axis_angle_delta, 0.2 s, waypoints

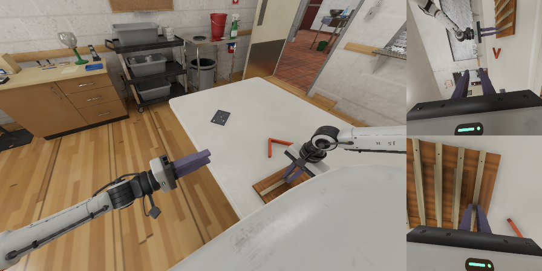R 214 -499 32, 0 0 -100, 100 -3 0, 13. L 369 -169 216, 0 -100 -1, -1 1 -100, 30. Base. Head -28 46. Camera 141 -38 592, 61 -33 -72, -47 -88 0

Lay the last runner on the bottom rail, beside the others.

right position: 0.0 0.0 -0.3; gripper: 0.0
